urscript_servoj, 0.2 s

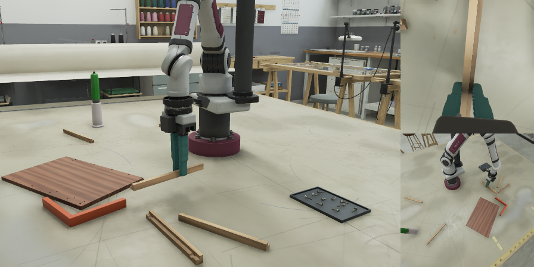R joints -48 33 115 -8 38 23, 240 273 61, -1 1 -100, 24 -97 -1, 14. Camera 574 1058 379, -43 -87 -26, -90 44 0
servoj([-0.8383, 0.5782, 2.0017, -0.1382, 0.6576, 0.4056])
rq_move(210)

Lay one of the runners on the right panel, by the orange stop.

servoj([-0.7143, 0.5963, 1.9659, -0.1733, 0.6715, 0.2033])
rq_move(255)
